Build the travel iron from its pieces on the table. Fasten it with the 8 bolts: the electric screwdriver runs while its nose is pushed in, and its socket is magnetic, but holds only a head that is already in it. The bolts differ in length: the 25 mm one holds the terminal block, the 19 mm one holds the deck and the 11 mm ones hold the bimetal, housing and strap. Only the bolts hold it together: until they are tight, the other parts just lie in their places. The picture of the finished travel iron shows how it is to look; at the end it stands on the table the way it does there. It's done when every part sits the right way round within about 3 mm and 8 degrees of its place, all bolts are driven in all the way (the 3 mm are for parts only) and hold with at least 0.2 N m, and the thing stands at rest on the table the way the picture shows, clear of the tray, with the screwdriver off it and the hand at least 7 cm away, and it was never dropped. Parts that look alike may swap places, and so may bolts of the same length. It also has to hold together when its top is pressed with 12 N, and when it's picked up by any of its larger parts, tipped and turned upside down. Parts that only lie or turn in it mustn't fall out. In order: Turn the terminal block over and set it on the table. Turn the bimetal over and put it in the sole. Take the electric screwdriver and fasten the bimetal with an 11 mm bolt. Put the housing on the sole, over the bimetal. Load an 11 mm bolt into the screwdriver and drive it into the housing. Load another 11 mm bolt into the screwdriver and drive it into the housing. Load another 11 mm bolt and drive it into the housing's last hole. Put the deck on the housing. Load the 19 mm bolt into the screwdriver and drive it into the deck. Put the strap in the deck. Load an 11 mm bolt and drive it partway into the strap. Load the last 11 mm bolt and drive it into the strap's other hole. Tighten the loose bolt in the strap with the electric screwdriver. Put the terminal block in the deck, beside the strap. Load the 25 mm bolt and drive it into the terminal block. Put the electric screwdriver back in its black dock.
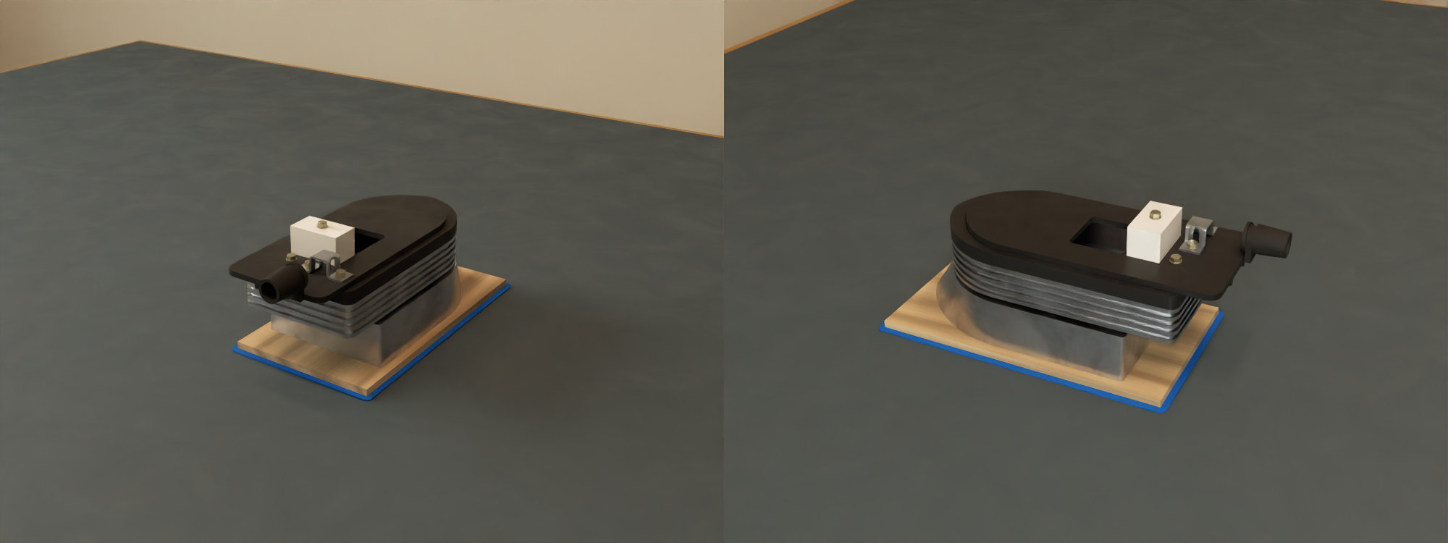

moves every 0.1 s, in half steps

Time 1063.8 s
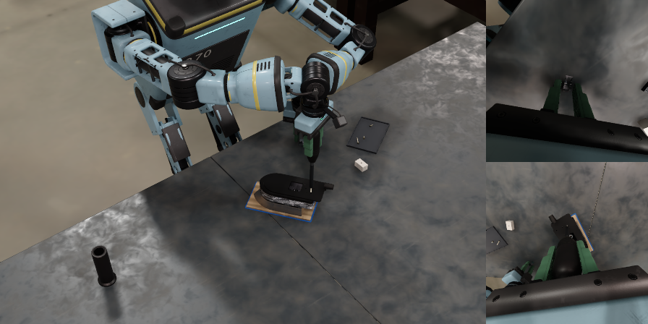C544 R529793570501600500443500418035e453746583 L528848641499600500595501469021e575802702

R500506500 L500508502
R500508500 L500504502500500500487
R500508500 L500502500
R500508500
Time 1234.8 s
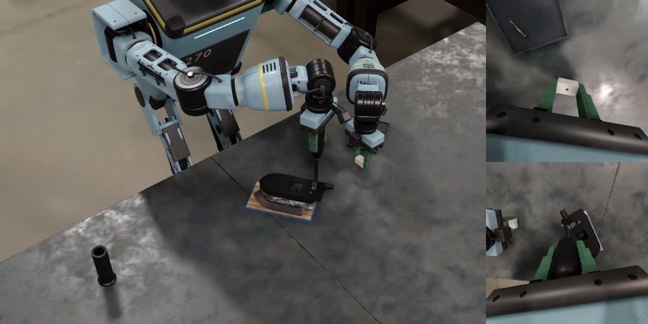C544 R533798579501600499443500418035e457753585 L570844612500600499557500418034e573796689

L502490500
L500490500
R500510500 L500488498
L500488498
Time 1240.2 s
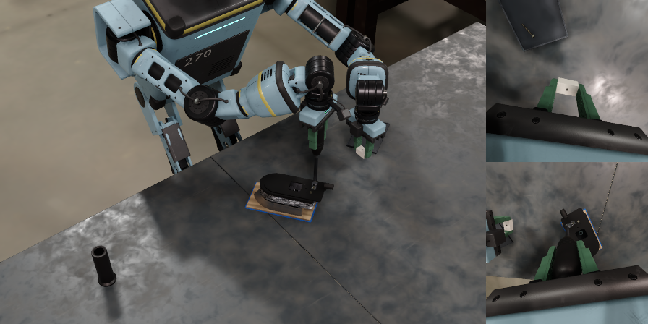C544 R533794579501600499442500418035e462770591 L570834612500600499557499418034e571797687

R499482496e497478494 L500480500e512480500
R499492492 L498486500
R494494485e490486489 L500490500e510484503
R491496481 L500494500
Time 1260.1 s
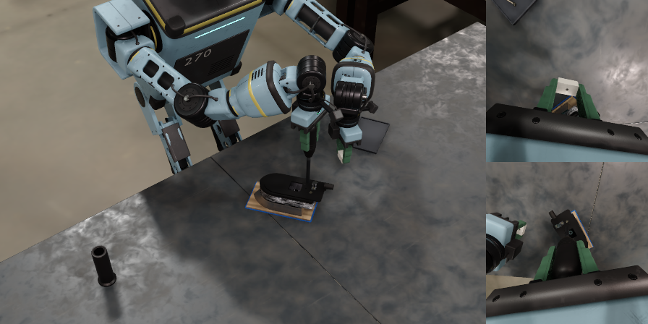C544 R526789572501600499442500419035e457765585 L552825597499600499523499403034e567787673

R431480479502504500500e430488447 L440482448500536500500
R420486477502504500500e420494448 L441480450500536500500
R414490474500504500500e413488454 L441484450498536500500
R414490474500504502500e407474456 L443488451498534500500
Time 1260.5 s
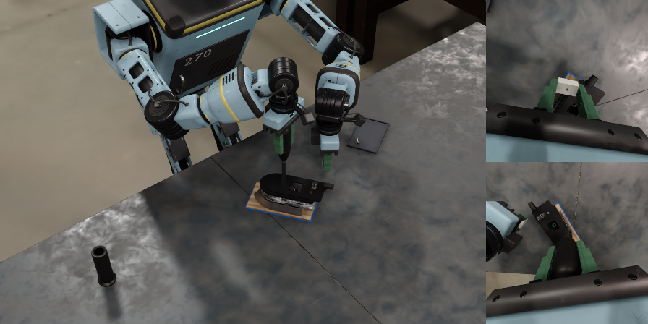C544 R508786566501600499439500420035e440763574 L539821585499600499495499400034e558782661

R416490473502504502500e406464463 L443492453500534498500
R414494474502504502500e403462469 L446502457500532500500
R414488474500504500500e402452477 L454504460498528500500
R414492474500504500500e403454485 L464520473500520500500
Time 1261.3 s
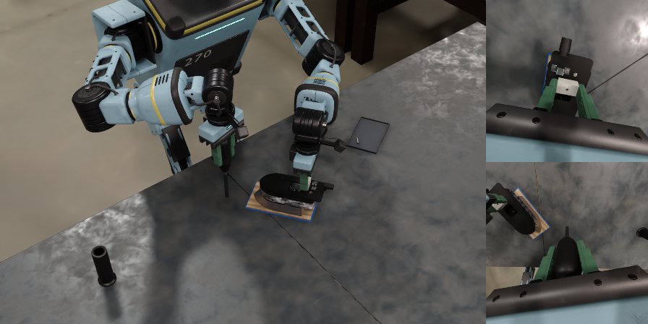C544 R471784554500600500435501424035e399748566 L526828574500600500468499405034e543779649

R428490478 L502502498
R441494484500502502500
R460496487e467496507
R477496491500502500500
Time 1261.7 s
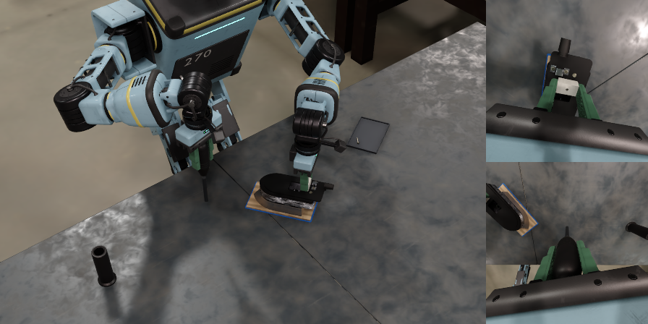C544 R459782551500600500434500425035e388748568 L526828574500600499468499405034e543779650

hold
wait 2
R500498500
hold
hold
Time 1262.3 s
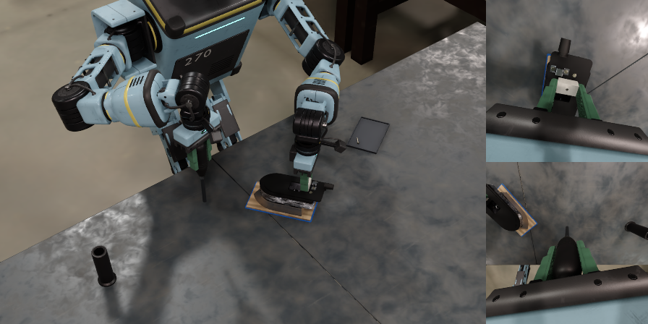C544 R459782551500600500433500425035e386748568 L526828574500600499468499405034e542779650

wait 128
L500502502
L500504502
L498506502500502500500
L498508502
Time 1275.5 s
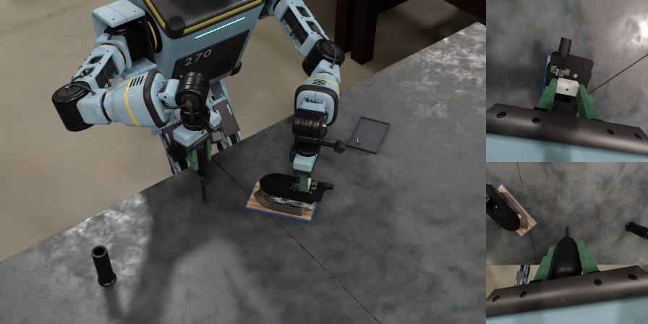C544 R459782551500600500433500425035e386748568 L526829574500600499468499405034e543779650

L500508500
L500506500
L498506500
hold
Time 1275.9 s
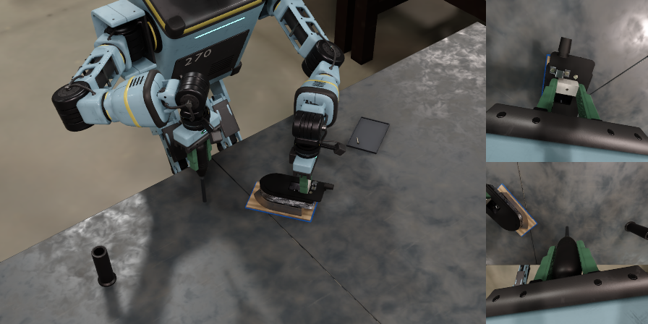C544 R459782551500600500433500425035e386748568 L526830574500600499468499405034e542780650

L500502500
hold
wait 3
Le492516501
hold
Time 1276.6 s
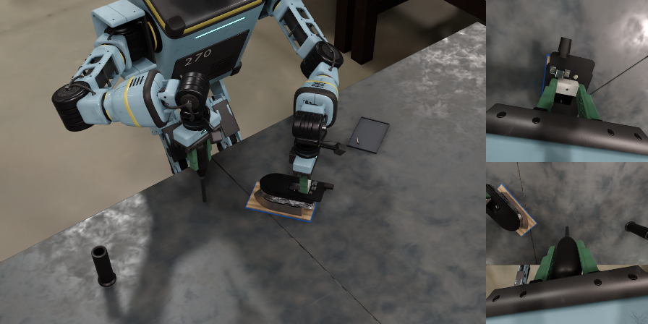C544 R459783551500600500433500425035e386748568 L526830574499600499468499405034e542781650

hold
hold
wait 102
L500502500500500500514
L500502500500500500507
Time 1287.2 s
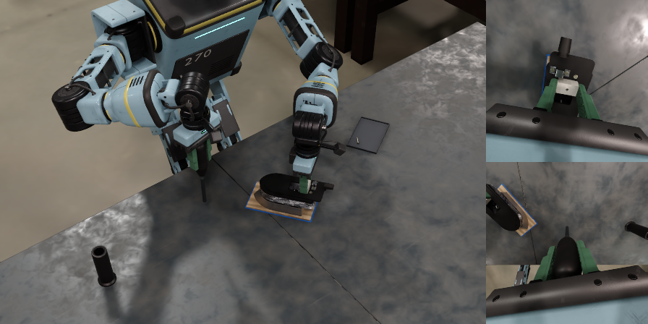C544 R459782551500600500433500425035e386748568 L526830574500600499468499405041e541782650

hold
L500496502
L500492502
L502480502
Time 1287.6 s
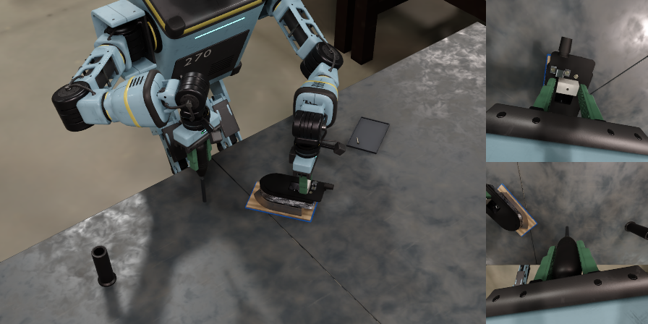C544 R459782551500600500433500425035e386748568 L526830574500600499468499405041e541782650

L502468502
L505464509500504500500
L515466522500510500500
L530476542500518500500
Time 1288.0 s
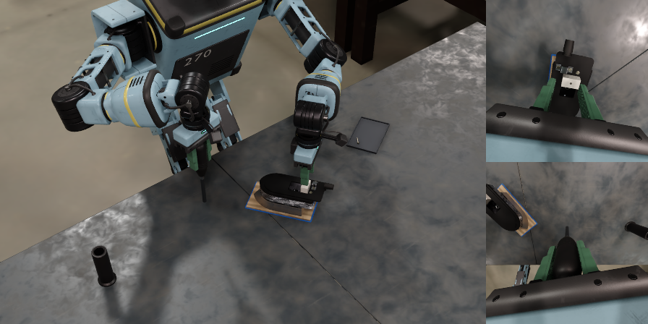C544 R459782550500600500433500425035e386748568 L528823577500600499464499407041e545780651

L541490561500526500500
L548504572500532500500e579510560
L553514577502534500469
L555518579502534502500e571508573
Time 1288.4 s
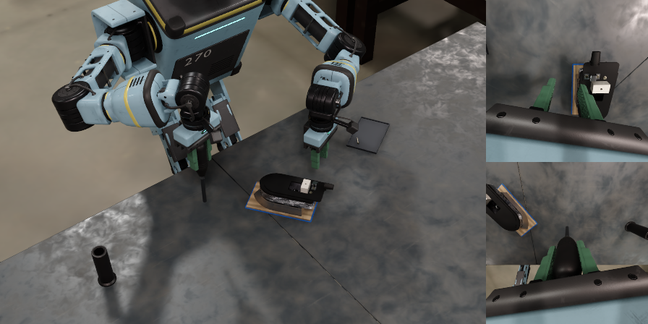C544 R459782551500600500433500425035e386748568 L538822592500600499444499417040e561783664

L553522579502534502500
L553522577500536500500
L555526579500536500500
L558524581502536500500
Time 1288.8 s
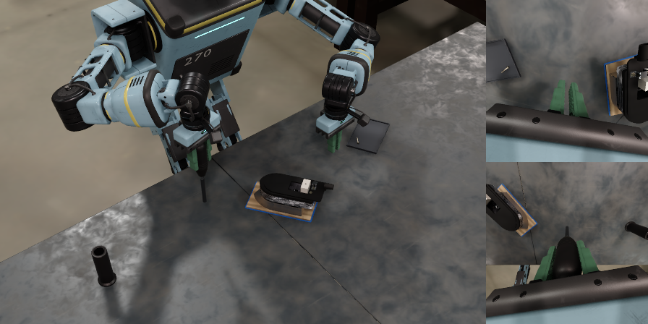C544 R459783551500600500433500425035e386748568 L550827609500600499424499435009e574786682

L558524581502536500500
L556524581502536502500
L556524583500536502500
L553526577500534500500
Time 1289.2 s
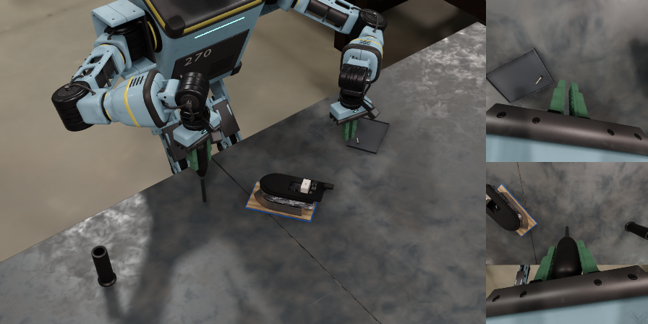C544 R459783550500600500433500425035e386748568 L562833627499600499409499459009e582786702

L548528570500530500500
L538530553502524500500
L525532537502516500500
L513528520500508500500
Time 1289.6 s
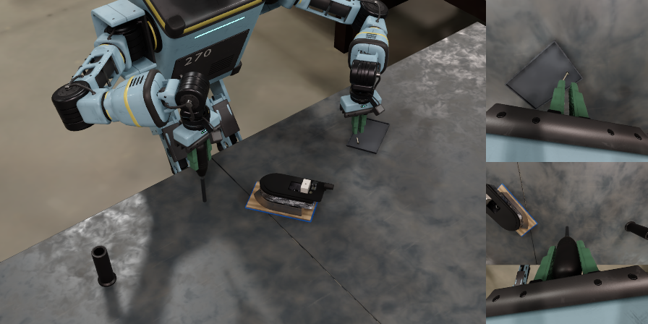C544 R459782551500600500433500425035e386748568 L571839640500600500403500477009e585785716

L505520507
L502510502
L500504500
hold
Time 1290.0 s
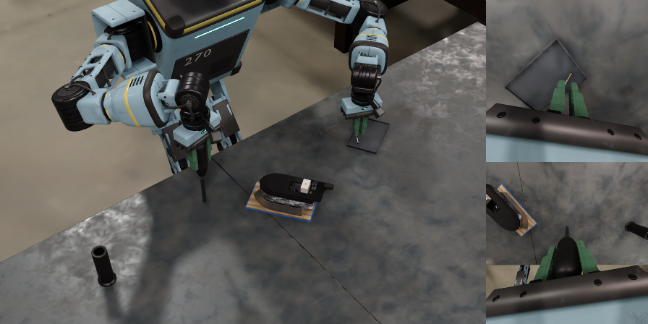C544 R459782551500600500433500425035e386748568 L571842641500600499403500478009e585786717

hold
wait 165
L500504500500506500500
L498512498500514500500
L498520498500518500500
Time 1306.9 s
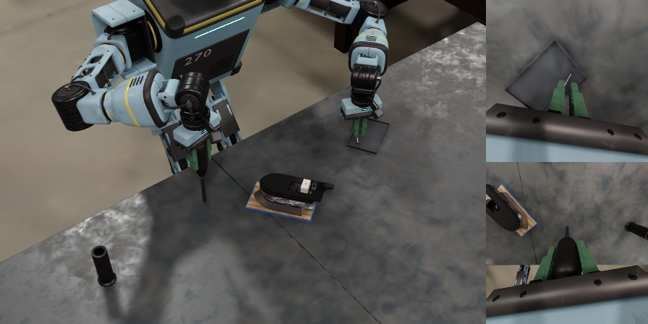C544 R459782551500600500433500425035e386748568 L571843640500600500402500482009e585786717

L498524498500518500500
L500522500500512500500
L500518500
L500512500
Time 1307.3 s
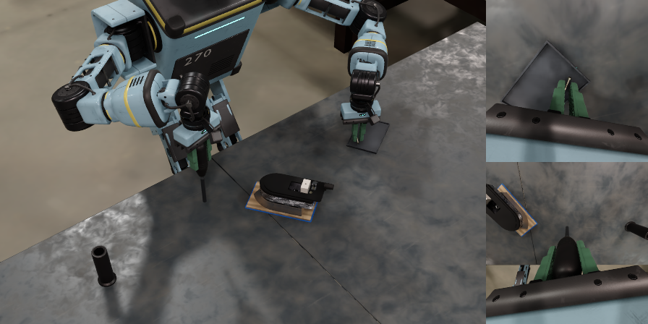C544 R459782551500600500433500425035e386748568 L571848640500600500400500491009e584788716

L500508500500500500503
L500504500500500500503
L500502500500500500495
hold
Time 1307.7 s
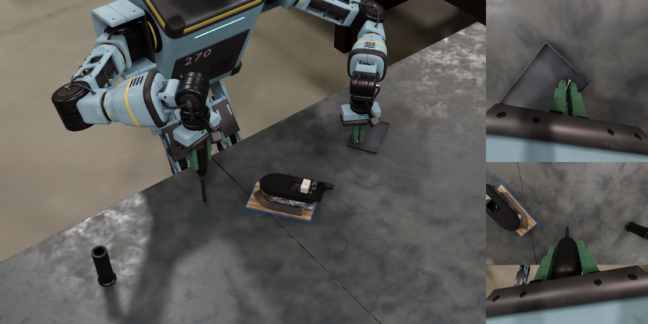C544 R459782551500600500433500425035e386748568 L571849640500600500400500491005e584788716

hold
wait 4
L500500498
L499500494
hold
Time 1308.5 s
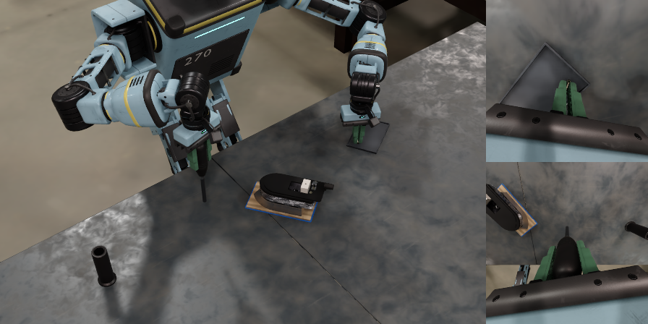C544 R459782551500600500433500425035e386748568 L571849640500600500400500491005e584788716

L501500496
hold
L500500498500500500495
hold
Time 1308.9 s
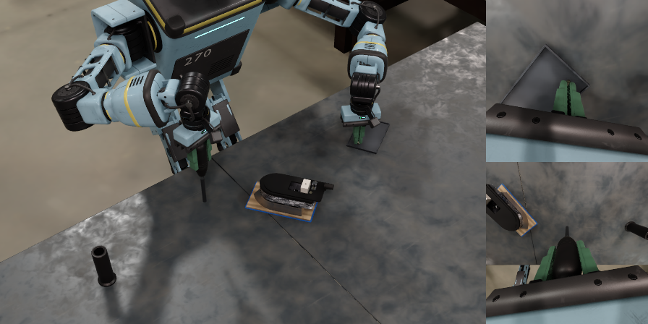C544 R459782551500600500433500425035e386748568 L571849639500600500400500491002e584788715

hold
hold
hold
L500496502
L500492502
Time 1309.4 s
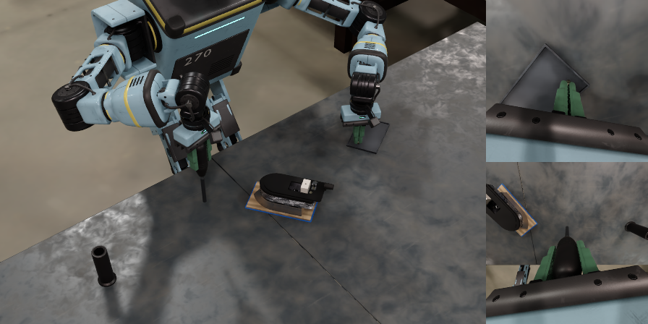C544 R459783551500600500433500425035e386748568 L571849639500600500400500491001e584788715

L500480500
L500470500
L502470500
L500478500
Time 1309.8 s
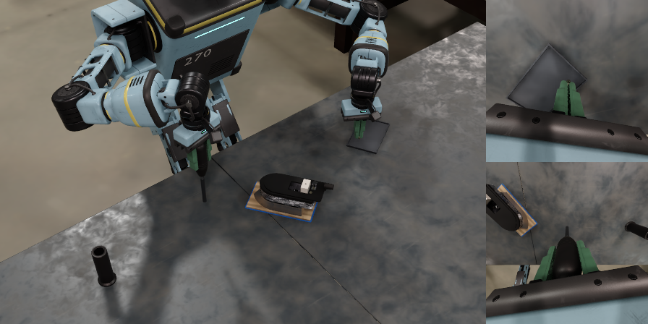C544 R459782551500600500433500425035e386748568 L571843639500600500400500491001e584786715

L498486500
hold
hold
hold
Le486538502
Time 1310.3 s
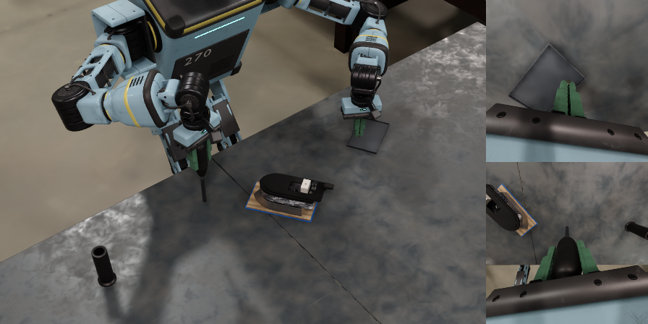C544 R459782551500600500433500425035e386748568 L571842639500600500400500491001e585786715

hold
L500502502500500500500
hold
hold
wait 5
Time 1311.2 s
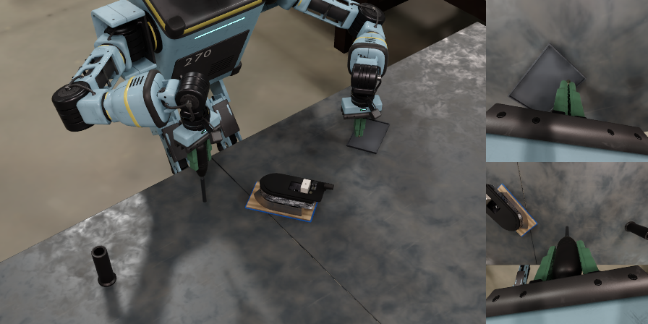C544 R459782551500600500433500425035e386748568 L571842639500600500400500491001e583790716

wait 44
R503496504 L498500498498500498500
R510496511 L493498495493500493500
R523494519 L486494490486502486500
R537492531500498500500 L477488483475502479500
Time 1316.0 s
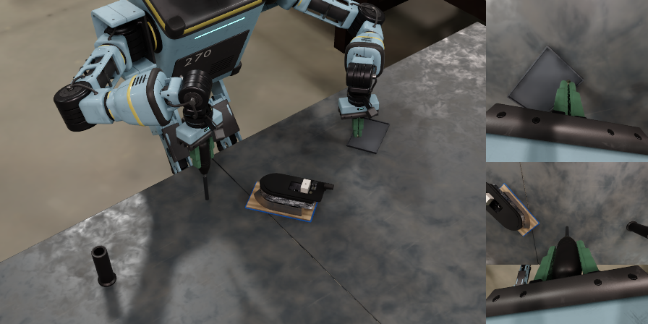C544 R461782553500600500433500425035e388748568 L570841638505600494400505492001e583791716

R548490544500496500500 L466484476464500475500
R558490555500496500500 L455480470456500474500
R565488560500496500500e558484496 L449476465448500477500
R567486559500496500500e559470500 L442474464443500484500
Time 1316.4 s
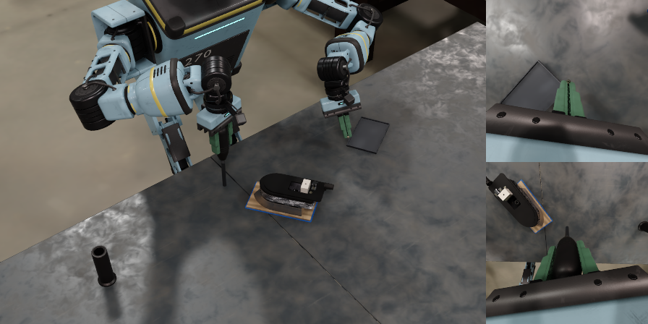C544 R473780564500600500436500423035e399746566 L560837631524590463403521487001e582794720

R567486559500496500500e559464506 L438470464443502494500
R567484559500496498500 L434464463441504500500e478528527
R565488558500496498500e566482507 L430466463442506506500
R567484557500496498500 L428462462441510512500
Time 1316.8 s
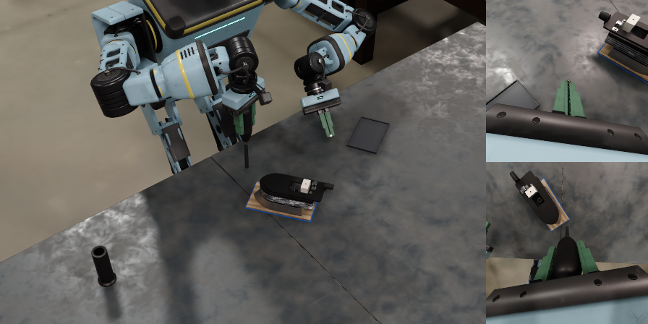C544 R488776577501600499438500422035e413738568 L546828623524565428403515481001e577801725

R565498558502496502500 L422472464444516516500
R567490557500496500500 L420466465446522518500
R565492560498496498500e568484523 L420466465450528517500
R563496558500496498500 L424468462453532513500
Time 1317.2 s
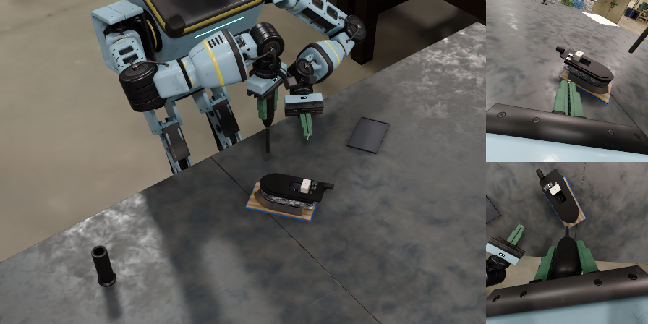C544 R503776590500600499440500420035e429737572 L528821615504532405400496495001e570810730

R560500552500496498500 L434474459458536506500
R557502547 L445484455466536501500
R546506538500498500500 L460496459473530498500
R530504526500498500500 L477502467483520494500
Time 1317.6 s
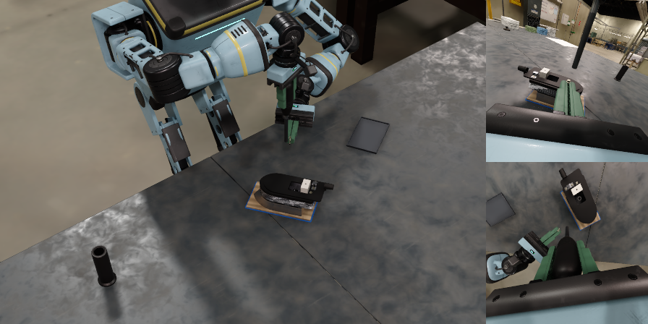C544 R515777601501600499442500418035e442737578 L516817606479506402402496521001e565817727

R514500514 L491504477491512493500
R505498505
hold
hold
hold
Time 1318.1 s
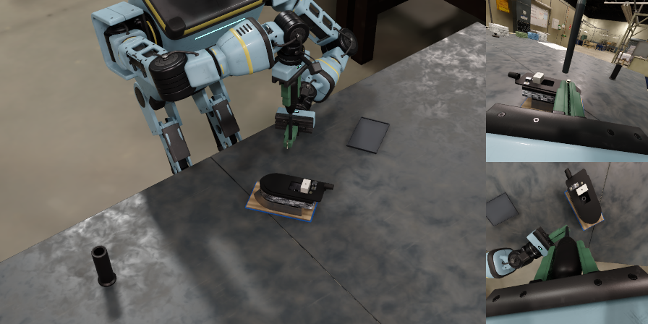C544 R517777603501600499442500418035e445737579 L515818603474503403403500526001e564818725

hold
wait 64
R498500502
R496502503
R494506503
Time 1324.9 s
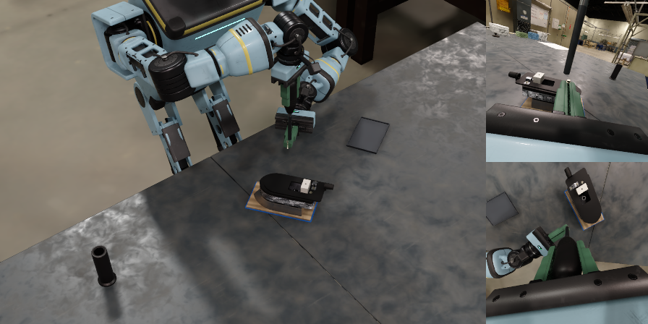C544 R516778603501600499442500418035e444737579 L515818603474503403403500526001e564818725

R493508505
R493510505
R494510503
R498508500
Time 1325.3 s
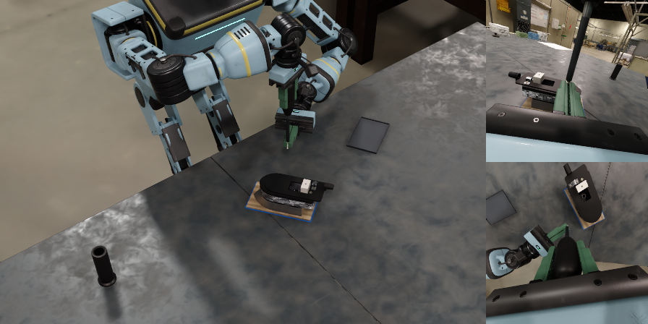C544 R515780604501600499442500418035e443738578 L515818603474503403403500526001e564818725

R500508500
R500510500
R500512500
R500510500
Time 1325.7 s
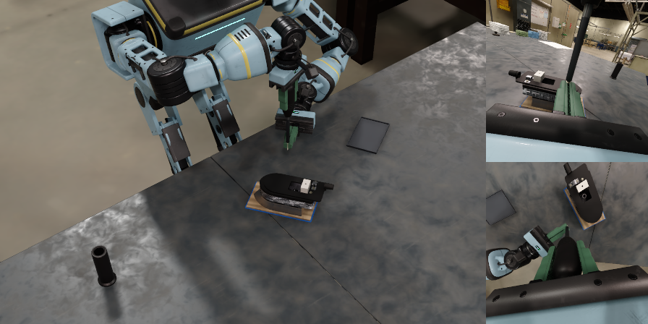C544 R515781604501600499443500418035e443739578 L515818603474504403403500526002e565817725

R500508500
hold
R498500500
R498498500
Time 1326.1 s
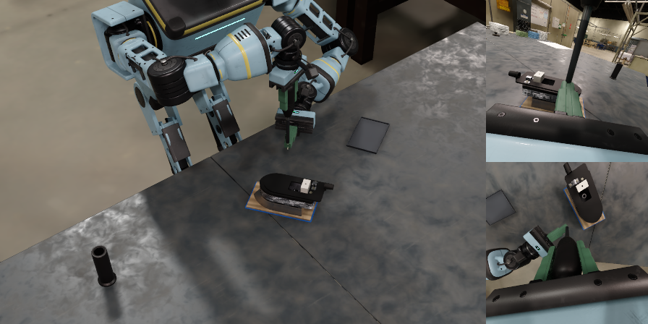C544 R515781604501600499443500418035e443739578 L515818603474503403403500526000e565817725

R500496500
R500496502
hold
R500500500
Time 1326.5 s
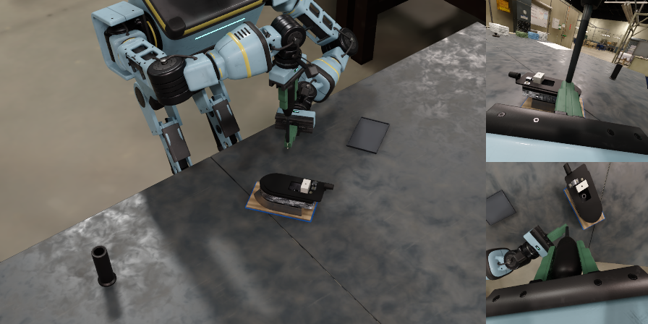C544 R515781604501600499442500418035e443739578 L515817603474503403403500526000e564817725

hold
hold
Re520576497
hold
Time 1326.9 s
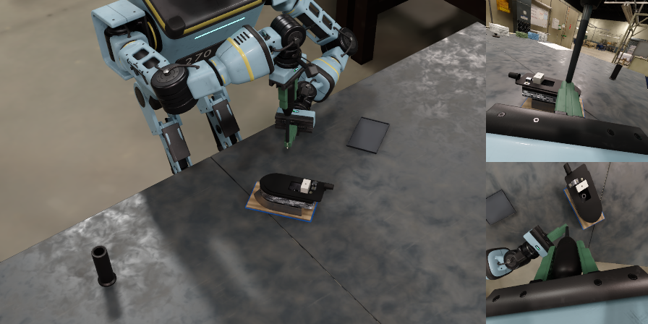C544 R515781604501600499443500418034e445745578 L515818603474503403403500526000e564817725

hold
hold
hold
hold
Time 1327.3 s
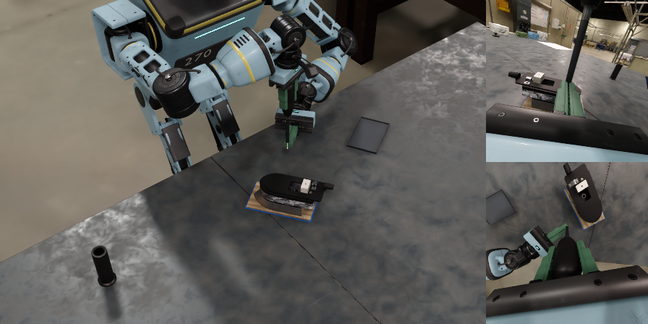C544 R515781604501600499442500418035e446748578 L515818603474503403403500526001e564817725

hold
hold
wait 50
L500500500500500500514
L500500500500500500510
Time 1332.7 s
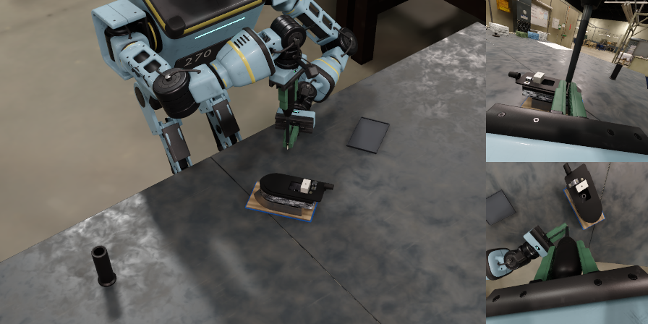C544 R515781604501600499442500418035e446748578 L515818603474503403403500526013e564817725

hold
hold
L500500502
R500496502e498490500 L501500508
R502492498 L504500516
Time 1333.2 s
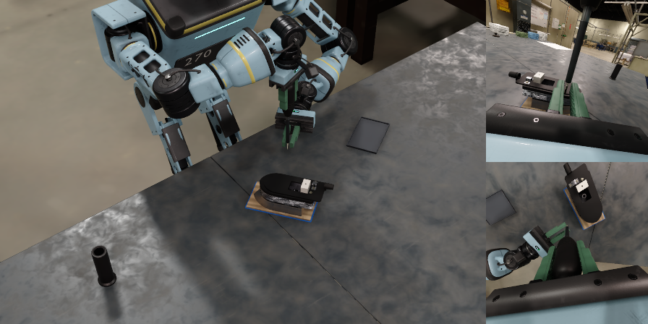C544 R515781604501600499443500418035e446748578 L515818604474503403403500526011e564817726

R504488487e496478501 L508498527
R508486473e494470501 L511494539
R517488449e494464503 L515488552
R525490430 L517482564e502474572
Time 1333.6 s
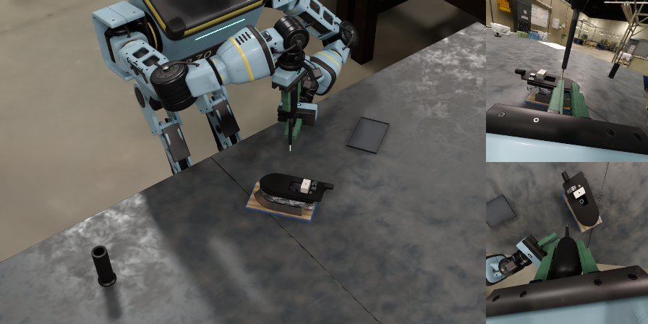C544 R517779597501600499443500418035e445742578 L517816612474503403403500526011e566815734

R529494417 L518480572
R529500415 L518480572
R526512424 L517484564
R522514440498498500500 L513482551
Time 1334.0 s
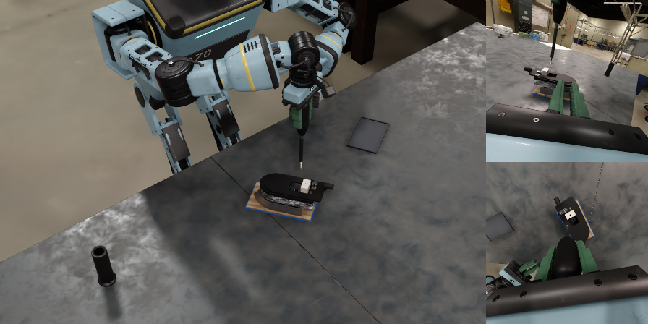C544 R524779580501600500442500418035e448741580 L521812628474503403403500526011e566807752

R515520464 L509488535
R507522481 L505494520
R503518494
R502510498 L500498502
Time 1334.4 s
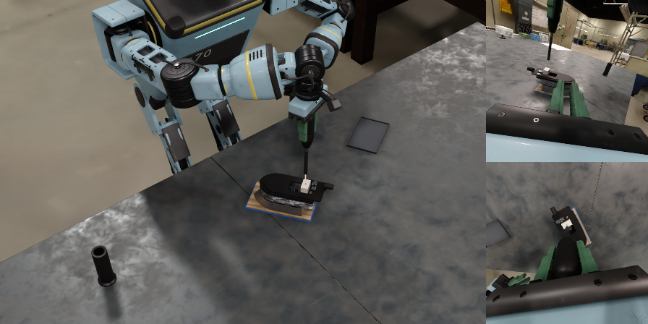C544 R526784574501600499443500418035e450744581 L522810633474503403403500526011e565804758

R500504500
L500500500
hold
hold
hold
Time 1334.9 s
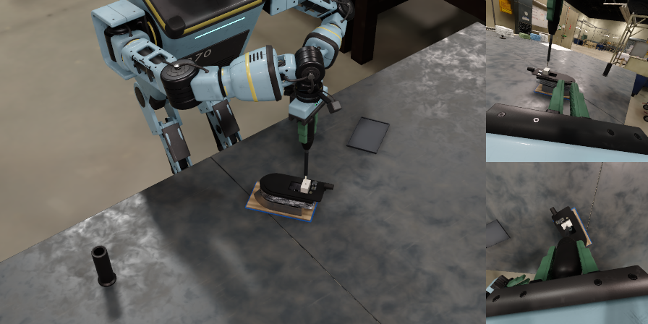C544 R526784574501600499443500418035e450744581 L523810633474503403403500526011e565804758

hold
hold
hold
hold
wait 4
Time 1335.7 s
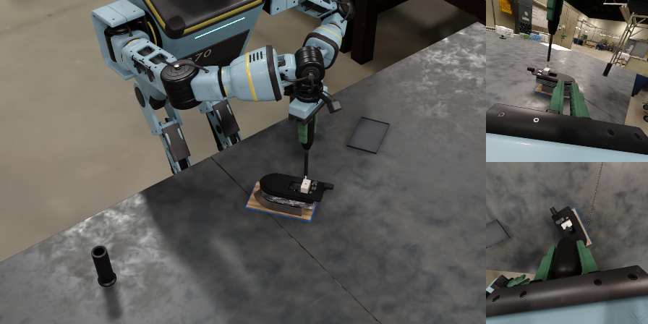C544 R526784574501600499443500418035e450744581 L523810633474503403403500526011e565804758

hold
hold
hold
hold
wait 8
